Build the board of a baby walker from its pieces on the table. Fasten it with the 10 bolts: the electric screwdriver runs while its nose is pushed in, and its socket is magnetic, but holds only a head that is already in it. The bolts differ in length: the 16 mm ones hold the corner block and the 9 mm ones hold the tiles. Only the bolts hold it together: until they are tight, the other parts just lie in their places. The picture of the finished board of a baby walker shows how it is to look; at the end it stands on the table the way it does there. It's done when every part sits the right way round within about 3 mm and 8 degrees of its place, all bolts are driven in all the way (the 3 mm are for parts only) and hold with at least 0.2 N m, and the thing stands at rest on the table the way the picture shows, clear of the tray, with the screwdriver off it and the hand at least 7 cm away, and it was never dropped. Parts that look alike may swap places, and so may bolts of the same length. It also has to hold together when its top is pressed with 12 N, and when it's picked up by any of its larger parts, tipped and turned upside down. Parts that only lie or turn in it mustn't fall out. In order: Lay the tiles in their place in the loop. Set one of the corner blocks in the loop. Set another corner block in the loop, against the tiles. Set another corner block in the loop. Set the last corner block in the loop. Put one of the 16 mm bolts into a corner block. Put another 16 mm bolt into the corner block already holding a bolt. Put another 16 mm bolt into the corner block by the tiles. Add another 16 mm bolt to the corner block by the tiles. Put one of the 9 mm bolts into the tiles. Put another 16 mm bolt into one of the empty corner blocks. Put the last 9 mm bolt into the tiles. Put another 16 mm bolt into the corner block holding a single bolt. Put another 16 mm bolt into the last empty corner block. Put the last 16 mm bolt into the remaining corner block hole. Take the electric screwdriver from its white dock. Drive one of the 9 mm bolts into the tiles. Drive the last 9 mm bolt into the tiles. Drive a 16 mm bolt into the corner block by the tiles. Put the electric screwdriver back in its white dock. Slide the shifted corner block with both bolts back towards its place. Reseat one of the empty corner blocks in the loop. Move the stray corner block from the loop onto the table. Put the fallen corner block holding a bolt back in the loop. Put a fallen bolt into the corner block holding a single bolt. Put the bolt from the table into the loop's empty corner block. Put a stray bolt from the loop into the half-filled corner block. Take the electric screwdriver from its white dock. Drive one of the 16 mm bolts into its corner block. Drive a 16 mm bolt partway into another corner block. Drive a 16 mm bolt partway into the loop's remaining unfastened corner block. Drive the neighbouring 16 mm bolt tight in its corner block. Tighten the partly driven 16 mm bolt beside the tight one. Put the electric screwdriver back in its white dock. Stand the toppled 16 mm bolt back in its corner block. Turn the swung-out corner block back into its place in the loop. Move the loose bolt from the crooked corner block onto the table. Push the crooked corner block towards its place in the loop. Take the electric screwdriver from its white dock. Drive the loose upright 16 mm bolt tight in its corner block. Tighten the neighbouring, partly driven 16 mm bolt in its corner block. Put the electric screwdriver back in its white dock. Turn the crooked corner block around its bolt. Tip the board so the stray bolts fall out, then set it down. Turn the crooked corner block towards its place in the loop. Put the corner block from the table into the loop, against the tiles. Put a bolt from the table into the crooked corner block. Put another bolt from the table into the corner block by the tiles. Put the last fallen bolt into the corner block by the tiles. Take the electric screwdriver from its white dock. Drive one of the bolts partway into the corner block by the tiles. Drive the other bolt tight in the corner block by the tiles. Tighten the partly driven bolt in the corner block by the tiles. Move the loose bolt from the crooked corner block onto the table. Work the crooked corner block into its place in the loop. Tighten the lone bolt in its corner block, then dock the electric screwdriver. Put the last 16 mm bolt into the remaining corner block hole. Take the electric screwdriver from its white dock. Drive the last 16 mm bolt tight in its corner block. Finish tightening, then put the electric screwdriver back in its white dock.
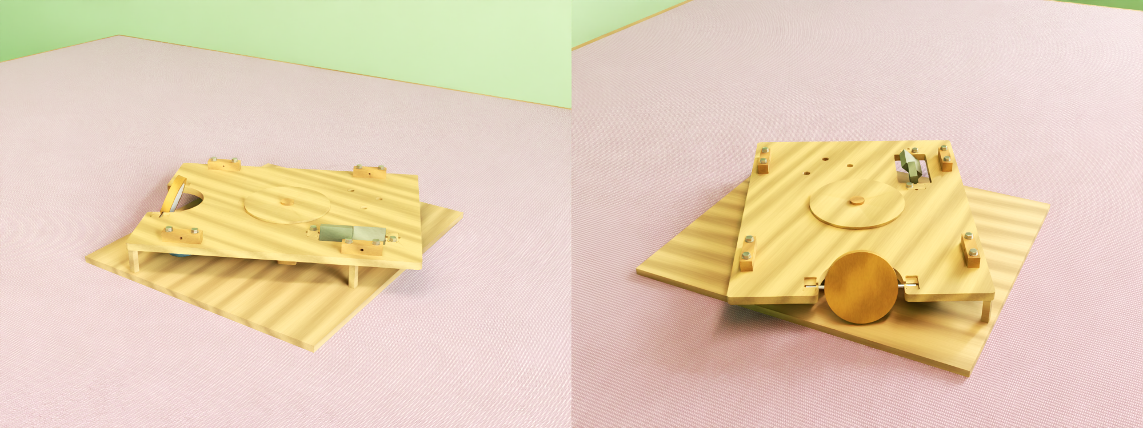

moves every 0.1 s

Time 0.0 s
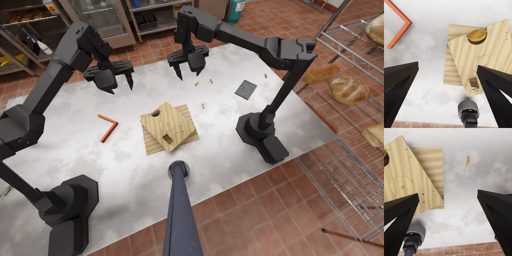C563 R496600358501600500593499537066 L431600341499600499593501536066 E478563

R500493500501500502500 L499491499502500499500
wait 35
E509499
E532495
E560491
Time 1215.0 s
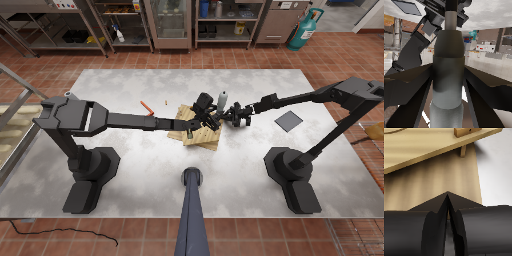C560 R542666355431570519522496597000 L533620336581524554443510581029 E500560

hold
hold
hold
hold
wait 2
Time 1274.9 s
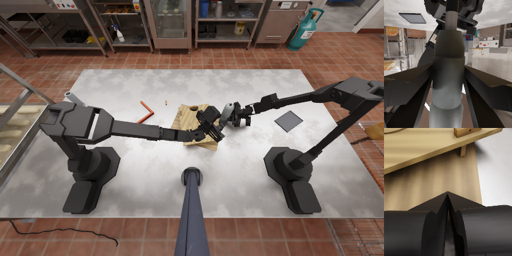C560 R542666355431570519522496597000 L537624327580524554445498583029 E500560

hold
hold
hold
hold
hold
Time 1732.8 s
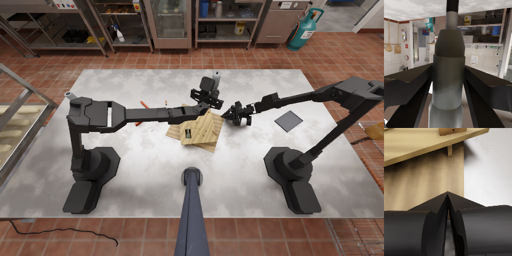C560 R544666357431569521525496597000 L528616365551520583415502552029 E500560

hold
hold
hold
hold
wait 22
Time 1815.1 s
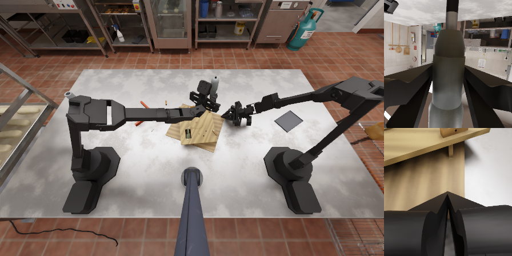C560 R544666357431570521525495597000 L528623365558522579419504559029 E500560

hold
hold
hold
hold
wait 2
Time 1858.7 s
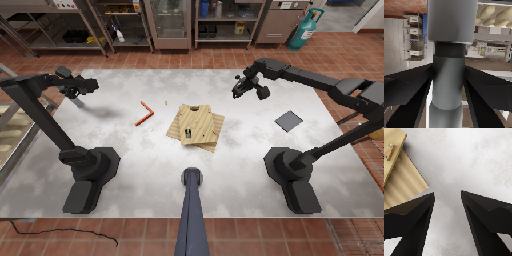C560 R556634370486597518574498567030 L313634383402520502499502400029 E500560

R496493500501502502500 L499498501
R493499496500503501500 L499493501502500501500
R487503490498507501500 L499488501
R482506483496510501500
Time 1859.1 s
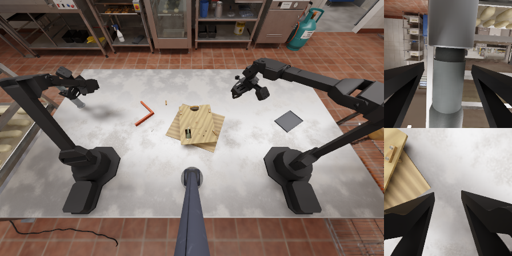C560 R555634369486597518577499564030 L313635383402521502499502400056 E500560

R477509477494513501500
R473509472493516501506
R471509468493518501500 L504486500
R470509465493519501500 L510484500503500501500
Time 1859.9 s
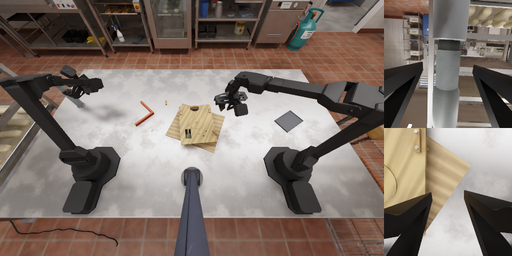C560 R538641350490599508596508525036 L322633383402521502499503400056 E500560

R478509460495520498500 L556500516514501489500
R480511459495520498500 L555509520516501485500
R481513460496519498500 L554514522516501482500
R483516461497518498500 L553517522516501481500
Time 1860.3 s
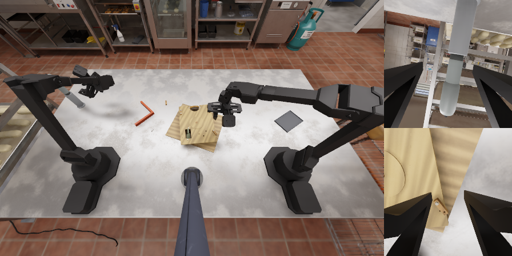C560 R531645337493600504600507500036 L340637388406534507499516401056 E500560

R486519468498515498500 L555517521516501480500
R490522477499511499500 L558516520516501480500
R494521487 L560514519515501480500
R497517495 L562512518514500479460
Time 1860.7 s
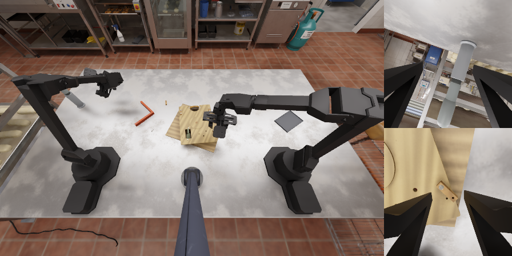C560 R527652328496600503599504486036 L357644393415552514503531405056 E500560

R498510499 L562511517513500479460
L563510516513499479460
L564509514512499479460
L567508512512499479467
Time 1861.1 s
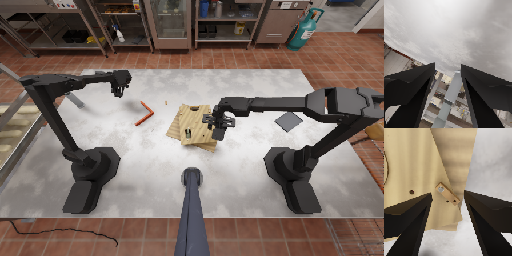C560 R527654327496600503599504485036 L377649397429567521513541410024 E500560

L568506510511500479500
L569505508510499479500
L570503505508499479500
L569502503508498479500
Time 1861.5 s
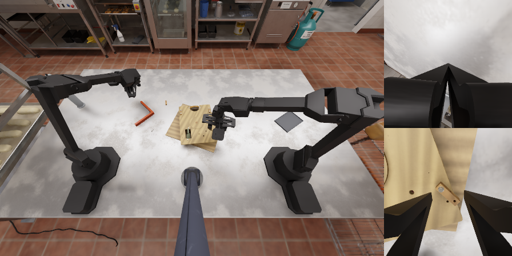C560 R527654327496600503599504485036 L397653398444579526524546414000 E500560

L569501500507499479500
L569499498507498479500
L569497496506498479500
L568495494505498479500
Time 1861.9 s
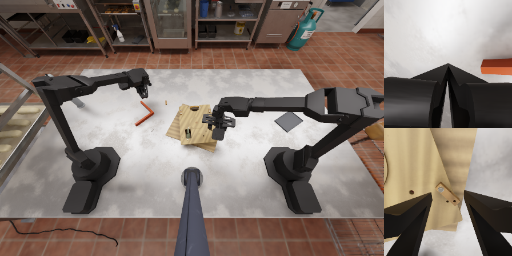C560 R527654327496600503599504485036 L418655397462587530536544418000 E500560

L568493492504498480500
L568491491503498480500
L569489490503498480500
L569488489502498479500
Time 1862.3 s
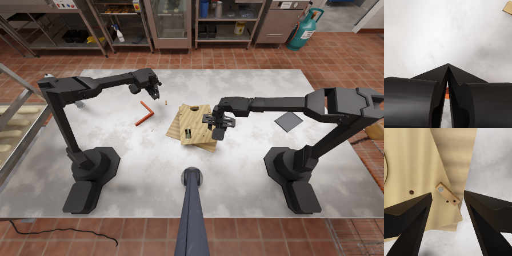C560 R527655327496600503599504485036 L439654393480593531546537420000 E500560

L569488487501498479500
L568487484501498480500
L566486481500498480500
L564485479499498480500
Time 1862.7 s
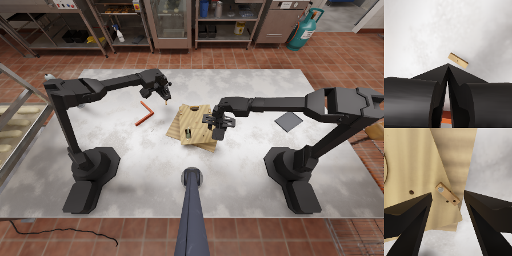C560 R527655327496600503599504485036 L459653387498595530555526421000 E500560

L563483478498498480500
L561482478498497480500
L561480476497497480500
L559480473497497481500
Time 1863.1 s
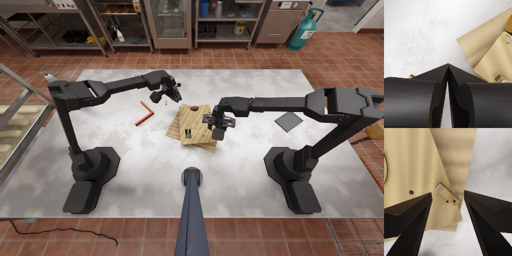C560 R527655327496600503599504485036 L477650380516595527561512422000 E500560

L550492475497498484500
L537508480497499488500
L523517489
L510519495
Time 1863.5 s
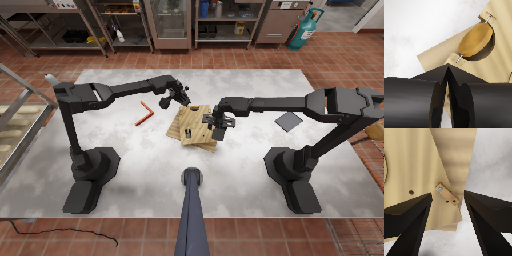C560 R527655327496600503599504485036 L490652372528593523563500422000 E500560

L504515499
L502511499
L501508499500499499500
L500507498
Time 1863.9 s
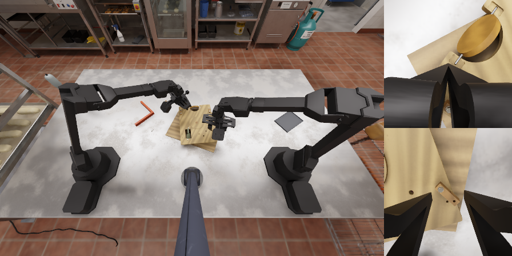C560 R527655327496600503599504485036 L491657372529593523563499423000 E500560

L499508497499499500500
L497513495498500502500
L495517494497500503500
L494521493496500504500
L493522492
hold
hold
hold
hold
hold
hold
hold
hold
hold
hold
L493522492496500505500
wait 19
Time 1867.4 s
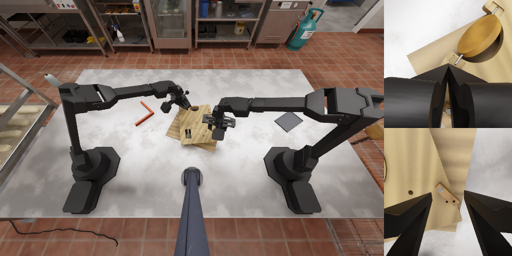C560 R527655327497600503599504485036 L491657372529593523564499423000 E500560

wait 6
R499498501
R499501500
R499504500
R499506500500501501500
R499507500
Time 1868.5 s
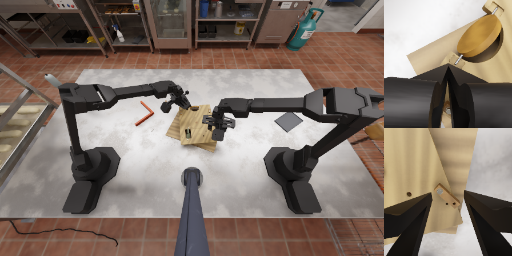C560 R527656327496600503599504485036 L491657372529593523564499423000 E500560

R499506500
R499505500
hold
hold
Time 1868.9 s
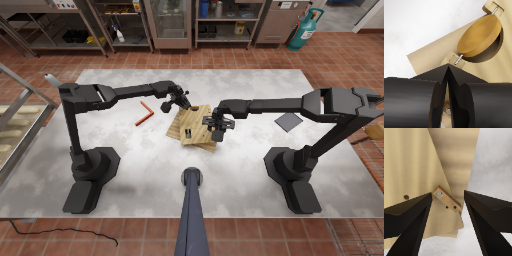C560 R527658327496600503599504485036 L491657372529593523564499423000 E500560

hold
R499499500500500501464
hold
hold
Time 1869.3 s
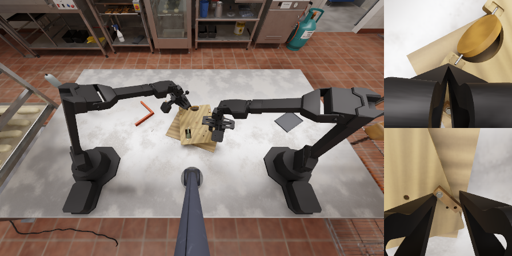C560 R527658327496600503599504486024 L491657372529593523564499423000 E500560

hold
hold
hold
hold
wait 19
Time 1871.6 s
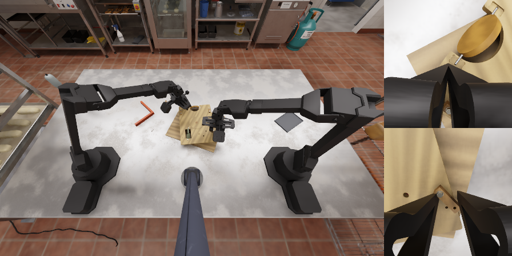C560 R527658327496600503600504491021 L491657372529593523564499423000 E500560

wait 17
R499498501500509501500
R499498501500511501500
R499498501499513501500
R498498501499516501500
R498498501499518501500
R497498501499520501500
R497498501499521501500
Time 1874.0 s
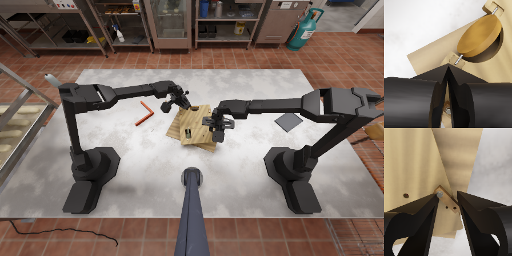C560 R527658327497600503599504489021 L491657372529593523564499423000 E500560

hold
R497498501499518502500
hold
hold
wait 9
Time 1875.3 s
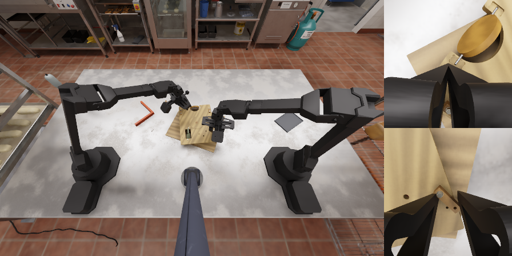C560 R527659327497600504599504487021 L491657372529593523564499423000 E500560

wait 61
R497498501499516502500
R497498501499518502500
R497498501499520502500
R496499501499522502500
R496499501499523502500
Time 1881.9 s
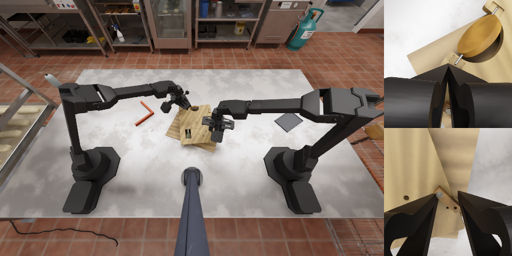C560 R527659327497600504599504484022 L491657372529593523564499423000 E500560

hold
hold
hold
hold
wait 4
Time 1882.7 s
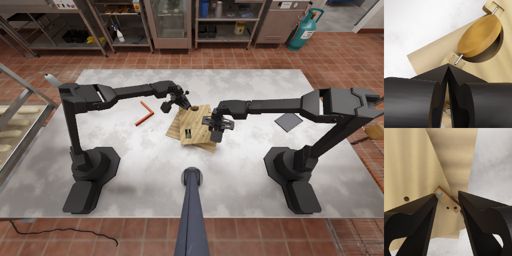C560 R527659327497600504598504482023 L491657372529593523564499423000 E500560

hold
hold
hold
hold
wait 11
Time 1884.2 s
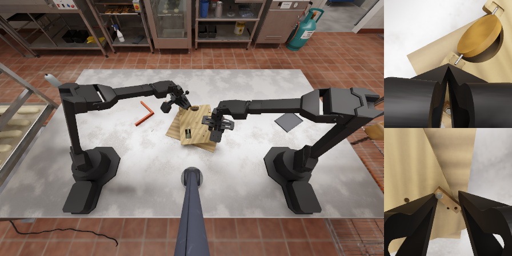C560 R527659327497600504598504479024 L491657372529593523564499423000 E500560

hold
hold
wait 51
R496498501499517502500
R496498501499519502500
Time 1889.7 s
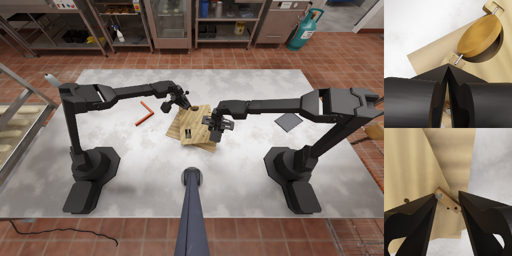C560 R527659327497600504598503478024 L491657372529593523564499423000 E500560

R495498501499521502500
R495498501499524502500
R494498501500525502500
R494498501500526502500
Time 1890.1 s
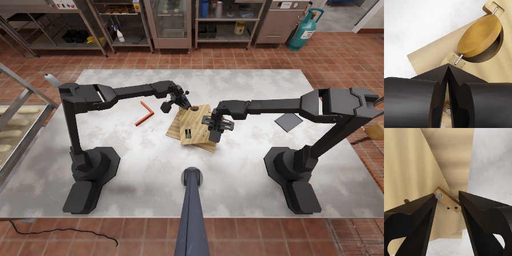C560 R527659327498600504597503476024 L491657372529593523564499423000 E500560

hold
R494498501499526503500
hold
R497494501501500502500 L503488502502500498500
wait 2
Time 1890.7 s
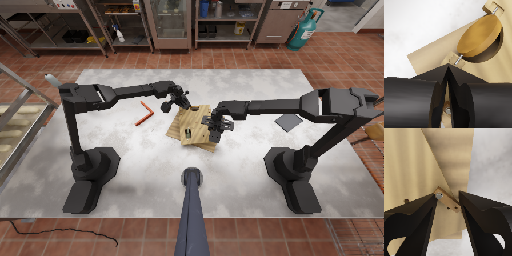C560 R527659327498600505597503477024 L491657372529593523564499423000 E500560

hold
hold
hold
hold
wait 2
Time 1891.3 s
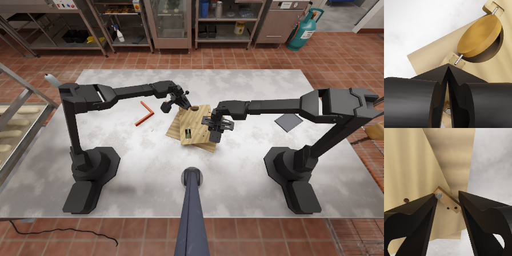C560 R527659327498600505598503479024 L491657372529593523564499423000 E500560

hold
hold
hold
hold
hold
hold
L503489502
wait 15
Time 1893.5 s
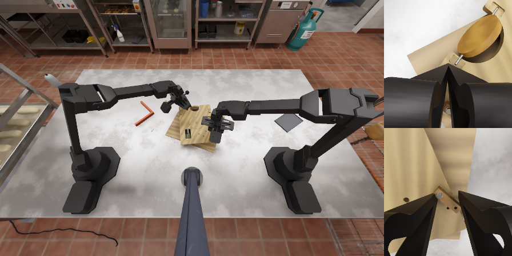C560 R526659327498600505598503480023 L491657372529593523564499423000 E500560

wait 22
R498494503
hold
hold
hold
hold
hold
hold
hold
hold
hold
hold
hold
hold
hold
hold
hold
hold
hold
hold
hold
hold
R498494503500505502514
R498494503500505502512
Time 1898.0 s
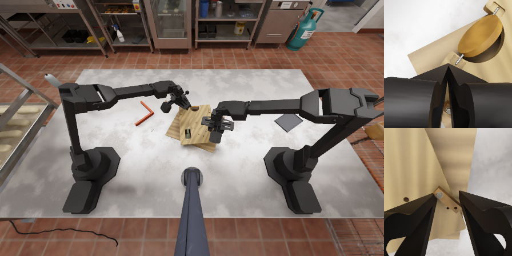C560 R527659327498600505598503479030 L491657372529593523564499423000 E500560

hold
hold
hold
hold
hold
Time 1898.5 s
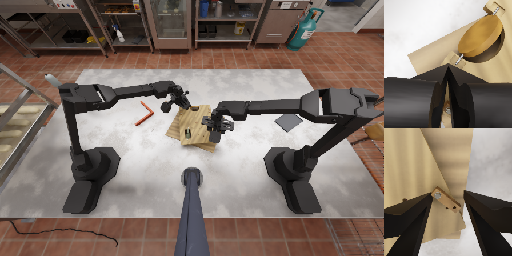C560 R527659327499600504597502477035 L491657372529593523564499423000 E500560

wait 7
R496493504 L503488502
R496491504 L503487502
R496490504 L503485502
R496487504 L503483502
R496484503 L503481502
R496483503 L503479502
R495481503 L504477502
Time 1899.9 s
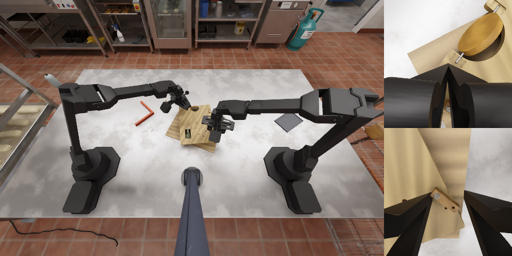C560 R527658327500600504597501476036 L490657371528593523564499423000 E500560

R495481503 L504475503
R495481503
L506474504
hold
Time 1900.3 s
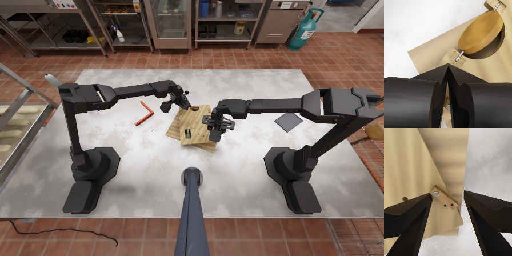C560 R527657327500600503597501476035 L490657371528594522564499423000 E500560

L506475504
R494485504
hold
hold
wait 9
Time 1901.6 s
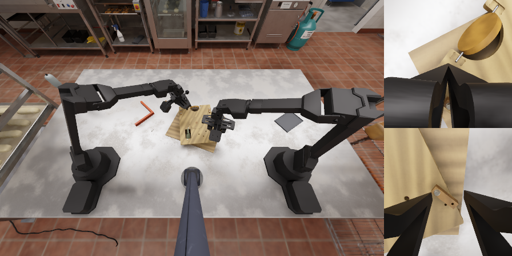C560 R527656327500600504597501476035 L490656371528593522564499423000 E500560

hold
hold
hold
hold
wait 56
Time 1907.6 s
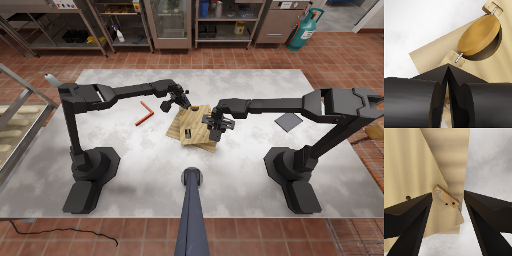C560 R527656327500600504597501476035 L490656371528593522564499423000 E500560

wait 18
R496488503502500503500
R495483503502499503500 L505475503503500495500
R495478503502497504500 L506471504504501494500
R494476503502494504500 L506477503
R494476502502492504500 L505487503503501496500
